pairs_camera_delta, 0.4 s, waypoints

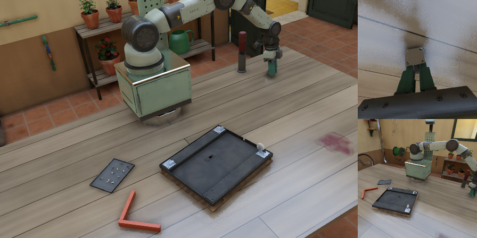R 466 -234 1696, 20 83 52, 55 -53 65, 15. Camera 869, -9 -81 -58

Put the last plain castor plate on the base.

position x=-45 y=+46 z=-126 rotation rx=+0.2 ry=+3.3 rz=+2.5 grip=-15
